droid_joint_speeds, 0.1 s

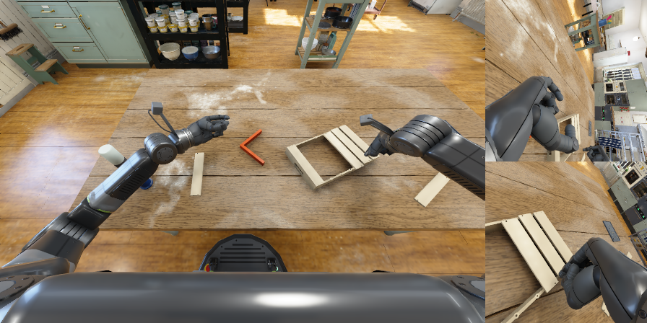R joints 28 78 -30 120 41 -81 78, 426 -440 862, -1 0 -100, 77 -64 -1, 0, tips 21 44 80, 18 48 125, 6 44 74, -10 41 66, -22 39 59. L joints 29 40 -37 115 61 -26 106, 489 39 962, 11 -98 14, -88 -3 47, 30, tips 15 -16 107, 16 -78 107, 6 -44 74, -10 -40 66, -22 -39 60. Torso joints 252. Base. Head 0 53. Camera 101 -1 1327, 53 0 -85, 0 -100 0

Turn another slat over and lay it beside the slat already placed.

[0.12, -0.18, -0.02, -0.09, -0.06, -0.12, -0.10, 1.00, 0.000, 0.000, 0.000, 0.000, 0.000, 0.000, 0.000, 0.000, 0.000, 0.000, 0.000, 0.000, 0.000, 0.000, 0.000, 0.00, 0.00, 0.00, 0.00, 0.00, 0.00, 0.00, 0.68, 0.000, 0.000, 0.000, 0.000, 0.000, 0.000, 0.000, 0.000, 0.000, 0.000, 0.000, 0.000, 0.000, 0.000, 0.000, 0.000, 0.000, 0.000, 0.00, 0.00, 0.00]
